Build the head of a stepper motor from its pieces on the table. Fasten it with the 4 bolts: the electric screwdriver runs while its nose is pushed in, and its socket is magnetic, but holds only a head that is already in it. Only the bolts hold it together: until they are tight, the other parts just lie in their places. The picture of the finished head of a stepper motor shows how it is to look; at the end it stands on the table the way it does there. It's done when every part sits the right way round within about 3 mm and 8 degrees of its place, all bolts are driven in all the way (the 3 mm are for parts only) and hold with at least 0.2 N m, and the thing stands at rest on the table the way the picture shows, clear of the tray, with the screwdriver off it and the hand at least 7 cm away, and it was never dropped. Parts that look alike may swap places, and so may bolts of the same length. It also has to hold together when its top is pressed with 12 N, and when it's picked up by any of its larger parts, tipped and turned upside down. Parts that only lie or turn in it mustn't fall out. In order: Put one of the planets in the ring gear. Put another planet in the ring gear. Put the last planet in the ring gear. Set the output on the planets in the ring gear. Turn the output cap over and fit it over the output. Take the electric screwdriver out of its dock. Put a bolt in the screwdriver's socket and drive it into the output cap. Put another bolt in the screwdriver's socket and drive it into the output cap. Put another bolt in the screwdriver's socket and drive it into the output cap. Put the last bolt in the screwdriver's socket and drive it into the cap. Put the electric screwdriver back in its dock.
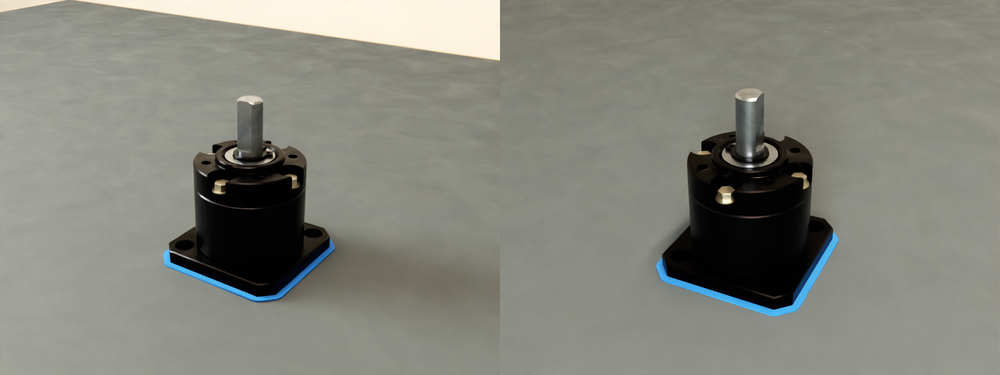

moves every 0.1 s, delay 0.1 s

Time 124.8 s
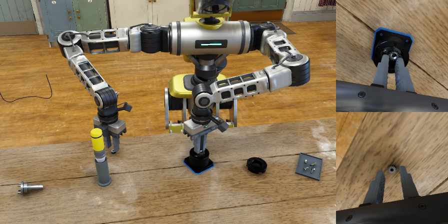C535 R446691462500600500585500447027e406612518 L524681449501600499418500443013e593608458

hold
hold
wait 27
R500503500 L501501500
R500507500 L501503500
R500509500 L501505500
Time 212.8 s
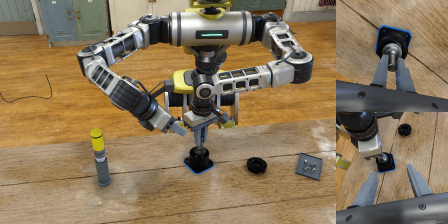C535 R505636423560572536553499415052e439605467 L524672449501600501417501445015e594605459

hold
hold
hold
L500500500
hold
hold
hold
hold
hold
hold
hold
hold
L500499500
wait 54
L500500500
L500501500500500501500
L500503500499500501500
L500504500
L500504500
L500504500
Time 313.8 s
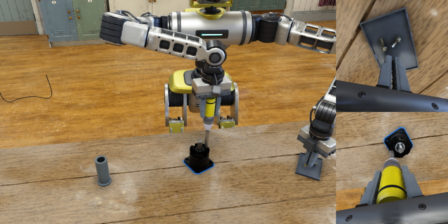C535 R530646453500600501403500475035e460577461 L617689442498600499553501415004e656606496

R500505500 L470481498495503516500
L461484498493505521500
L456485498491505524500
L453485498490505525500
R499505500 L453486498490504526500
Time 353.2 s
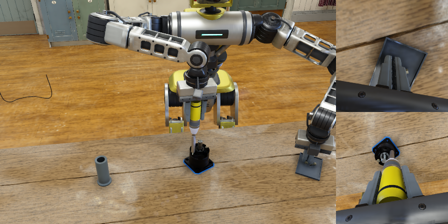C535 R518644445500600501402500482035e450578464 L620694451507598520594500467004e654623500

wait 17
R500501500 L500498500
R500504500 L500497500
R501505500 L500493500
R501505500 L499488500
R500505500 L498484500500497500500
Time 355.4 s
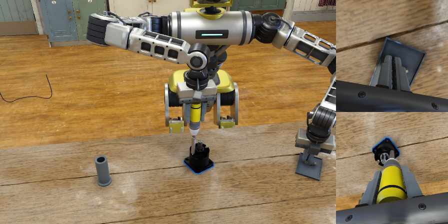C535 R518646445500600501402500482035e450579464 L620693451507598520594500467004e654622500

R499507500 L495483501501492500500
L491483501503485500500
R500505500 L487484500504479500500
L482488500505472499500
L478491500507466498500
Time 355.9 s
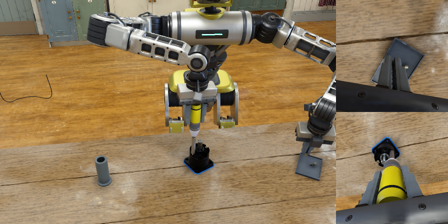C535 R518647445500600501402500482035e450579464 L617684451502597524599501487004e654620498

L476493500508463497500
R499505500 L476493500509462497500
L476493500511462496500
L476493500512463495500e492502489
L476494500513463494500
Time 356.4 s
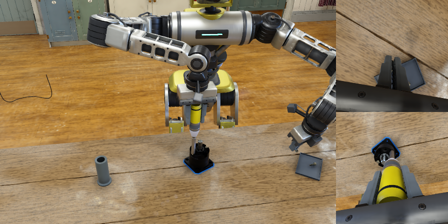C535 R518647445500600501402500482035e450579464 L605680451487593536586492551004e650623493

R500504500 L476493500514464493500
R500505500 L476493500516465492500
L475492500517465491500
L475493500518466490500
L476493500518467490500
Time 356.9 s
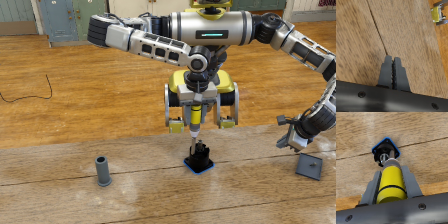C535 R518647445500600501402500482035e450580464 L592676452472584547535463586004e645625487

L476494500520467489500
L476494500521468488500
R500505500 L476496500522470488500
L476497499523471487500
L475499499524472486500
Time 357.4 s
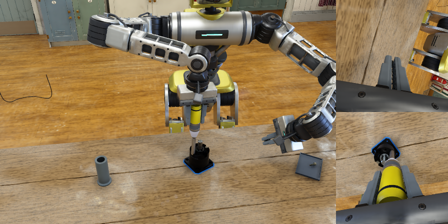C535 R518647445500600501402500482035e450580464 L579672452458571556476432569004e639627483

R499504500 L475499499525473486500
L475499500526474486500
R499505500 L475499499527475485500
R500505500 L475499499528477484500
L476499499529478484500
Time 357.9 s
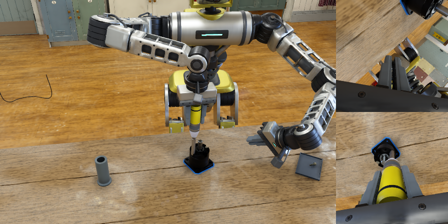C535 R518648445500600501402500482035e450580464 L565671451445556562435425510004e632630478

L476499498529479484500
L475499498530481484500e485502492
L475499499531482484500
L476498499531484484500
L477499501528486485500
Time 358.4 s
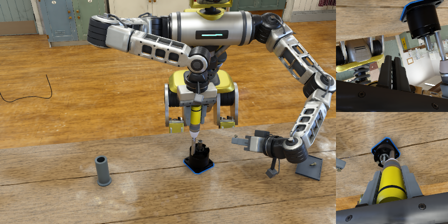C535 R518648445500600501402500481034e450580464 L552671451435537566425458449004e624632474

L478500503524489487500
L482501505518492491500
L485502505512495494500
L490502504506498497500
L494501503
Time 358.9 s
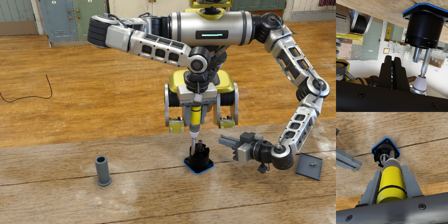C535 R518648445500600501402500482034e450580464 L541671453429525566431499427004e619635473

L498501502
L500501501500500500500
hold
L500500500
hold
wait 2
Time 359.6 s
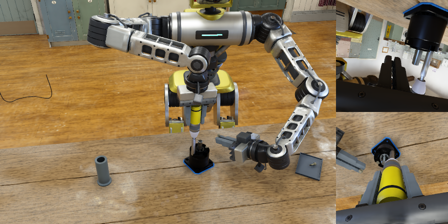C535 R518648445500600501402500482034e450580464 L540671454429524566432500427004e618636473

hold
hold
hold
hold
hold
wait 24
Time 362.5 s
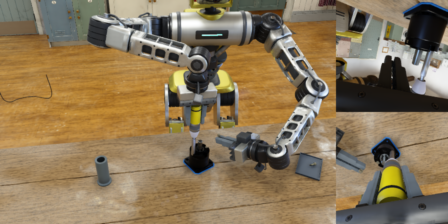C535 R518648445500600501402500482034e450580464 L540671454429524566432500427004e618636473

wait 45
R500501500
R500496500
R500491500
R502481499
R506470498
R511465498e510482502
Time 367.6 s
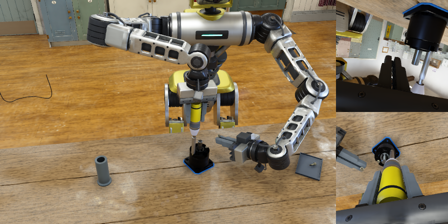C535 R518644445500600502402500482034e450578464 L540671453429524566432501427004e618636473

R515463498
R521466501
R527472506
R533483513
R536492520
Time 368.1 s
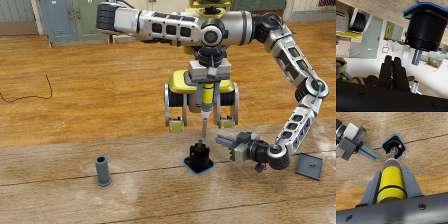C535 R528627445500600502402500482034e459570464 L540671454429524566432500427004e618636473

R535502523
R532507522
R524509518
R517509513
R509507507
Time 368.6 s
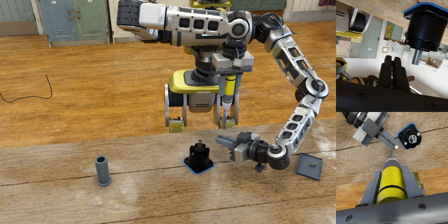C535 R545627456500600501402500482034e473567462 L540671454429524566432500427004e618636473

R504505503
hold
R500500500
hold
hold
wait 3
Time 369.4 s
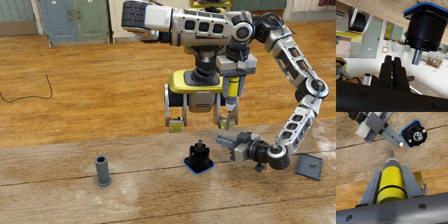C535 R547630458500600501402500482034e476568462 L540671454429524566432500427004e618636473

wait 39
R500499500500499500500
R500499500500495500500e500498501 L503500502499500499500
R500499500500490499500 L507499504498500497500
R501499501500484499500 L512498507496500495500
R500499501500479500500 L516498509495500494500
R500499500499480500500 L516498508495500494500
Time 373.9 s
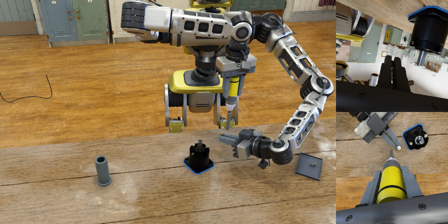C535 R547630458501600502407501464034e476569462 L543671456431530565432501427004e623634474

R500499500500484500500 L512499506496500496500
R500499500500491500500 L506499504498500498500
R500499500500497500500
L501499500
hold
hold
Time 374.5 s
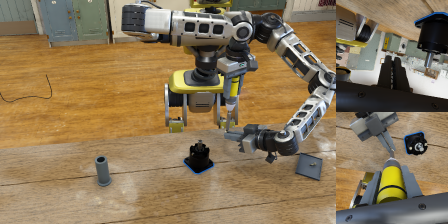C535 R547630458500600501415501447034e476570461 L548670458432537564432501427004e629631476

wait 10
L500499500
L500497501
L500497500
L500498499
L500499500
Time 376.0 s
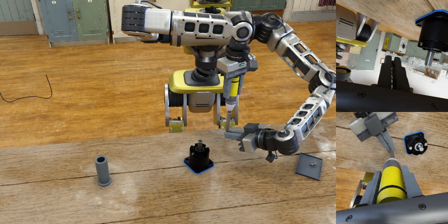C535 R547630458500600501415501447034e476570461 L548669458432537564432501427004e630630476

R500499500 L501499501
L500499501
hold
L499499500
hold
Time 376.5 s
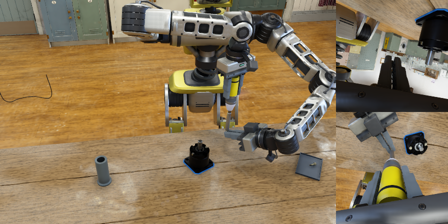C535 R547630458500600501415501447034e476570461 L548669458432537564432501427004e630630476

L500499500
hold
hold
hold
L500500500
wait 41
L500500500500500500514
L500500500500500500508
hold
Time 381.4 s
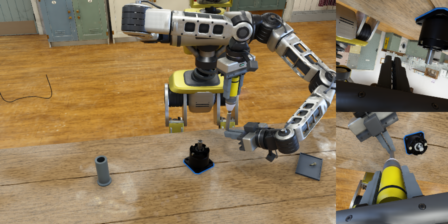C535 R547630458500600501415501447034e476570461 L548668458432537564432501427005e630630476

hold
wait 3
L502500499
R499499500 L504499497
R496499497 L507497494499501500500
R492500494 L511496492496502501500
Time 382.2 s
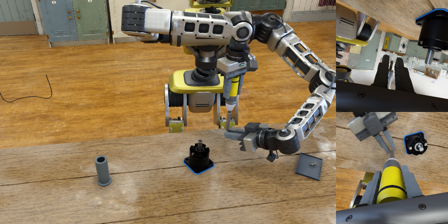C535 R547630458500600501415501447034e475570461 L548668458432537564432501427012e630630476

R485501489 L517497491492503502500
R479502485 L523499491486506503500
R473504481 L528501493480510504500
R471507479 L532503495475513505500
R473511481 L535505495471516506500
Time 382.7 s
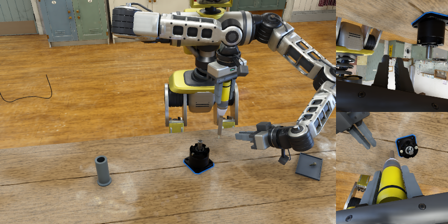C535 R538631451500600501415501447034e467573461 L559667453436547561426484435012e634626477

R479513484 L536505496469519506500
R486515490500499501500 L537505496470522505500
R492514494 L538505496471523504500
R497512497 L537506496472525503500
R499509499 L537507496473526502500
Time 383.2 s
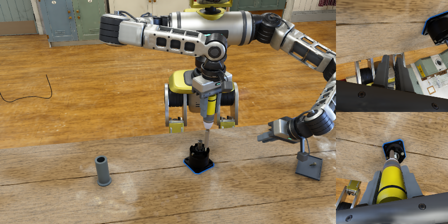C535 R528639444500600501416500446034e459578461 L578670451450572549414452483012e644621484

R500506500 L536508495474527501500
R500503500 L536510495476528500500
L536511496477530498500
L536513496478531497500
L536513495480532495500
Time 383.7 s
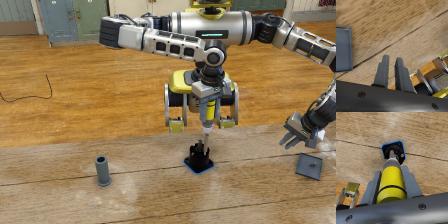C535 R528642443499600501416500446034e459579460 L598675449470591530423459549012e652617493

L535513495482532494500
L534513496484531493500
L532514497485529493500
L527516497488525493500
L521516497492520494500
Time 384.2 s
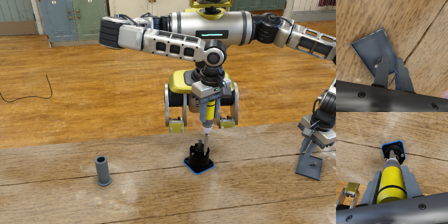C535 R528642443499600501416500446034e459579460 L616682446492599509462489592012e658615502

L513515498495513496500
L508513499497507497500
L503510499
L500507499
hold
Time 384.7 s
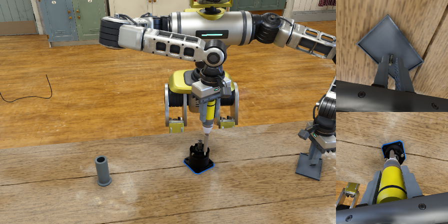C535 R528642443499600501416500446034e459579460 L623689445501600500483500599012e659616505

hold
hold
hold
hold
hold
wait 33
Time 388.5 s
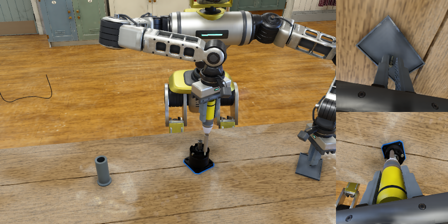C535 R528642443499600501416500446034e459579460 L623690445501600500483500598012e658616505

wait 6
L500503501
R500501499 L501508501
L501510501e499499498
R500500499 L500509500
R500501500 L500506500
R500504500
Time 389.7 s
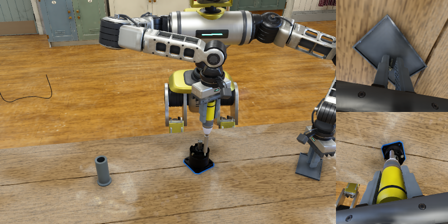C535 R528643443500600501416500446034e459579460 L623694445501600500483500598012e658616504

R500503500
hold
L499500500499501500488
hold
L500500500500500500500
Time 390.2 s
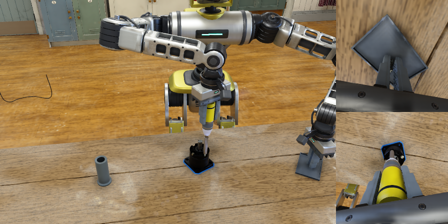C535 R528644443499600501416500446034e459580460 L623695445501600500483500599004e658617504

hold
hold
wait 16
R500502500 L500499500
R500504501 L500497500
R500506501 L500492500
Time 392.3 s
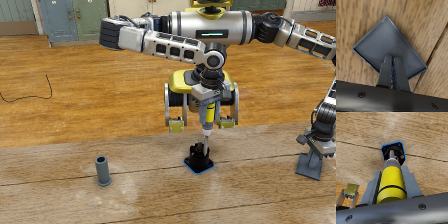C535 R528644443499600501416500446034e459580460 L623695445501600500483500599004e658617504

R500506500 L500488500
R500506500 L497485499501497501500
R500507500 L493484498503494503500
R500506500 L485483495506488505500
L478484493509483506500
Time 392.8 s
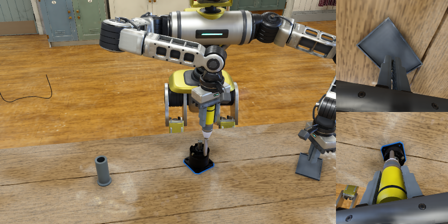C535 R528647443499600501416500446034e460581459 L621688445498600501479498598005e658615504

R499505500 L471488492513478507500
L466490490515474508500
R500505500 L463492489517472508500
R500505500 L462492488518471507500
L462493489520472505500
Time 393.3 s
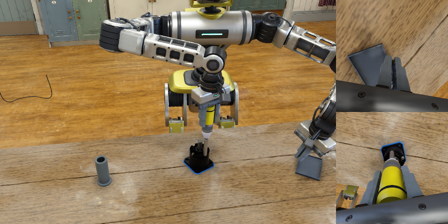C535 R528647443499600501416500446034e459582459 L606681440480596521443471577004e651618492

L462493490522473504500
R499505500 L462493492523473503500
L462492495524474502500
R500505500 L462493500525476500500
R500505500 L461494505527477499500
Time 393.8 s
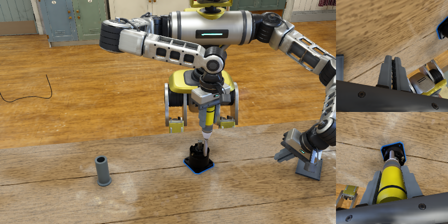C535 R528647443500600501416500446034e459582459 L585677436458580542420445523004e637623478

L462494510528479498500
R499505500 L463494514529480498500
L463495516530481497500
R500505500 L463496516531483495500
R500505500 L463494515532486495500
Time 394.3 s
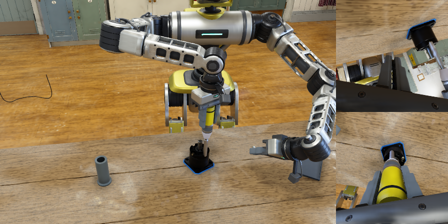C535 R528647443500600501416500446034e459582459 L565674442440555558420452463004e626629474

L464494516532488495500e484511496
Re499500501 L466495516529490495500
L469496515525492495500
R500505500 L475498513518494496500
L481500511512496497500
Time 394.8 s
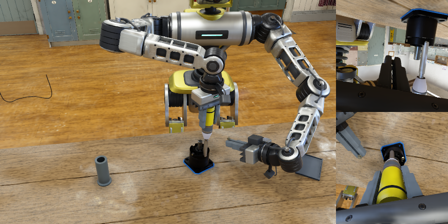C535 R528648443499600501416500446034e460582460 L546671450431526567429490430004e618635473

L488502507506498499500
L493501505502500500500
L497501502
R500505500 L499501501500500500500
hold
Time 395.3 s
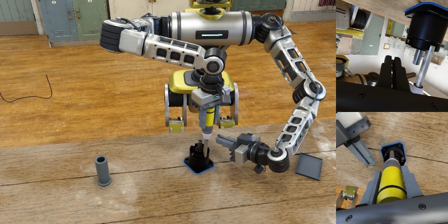C535 R528648443499600501416500446034e460582460 L540671454429520568431500428004e617638473

hold
L500500499
hold
hold
hold
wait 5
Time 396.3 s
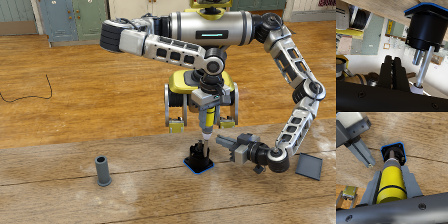C535 R528648443499600501416500446034e460582459 L540671454429520568431500427004e617638473

hold
hold
hold
hold
hold
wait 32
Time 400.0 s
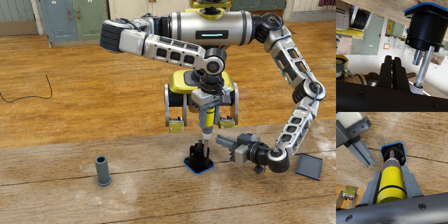C535 R528648443499600501416500446034e460582459 L540671454429520568431500427004e617638473

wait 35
R500504500
R500502500
R500499500
R500493500
R501485501
R502474502
R505466505
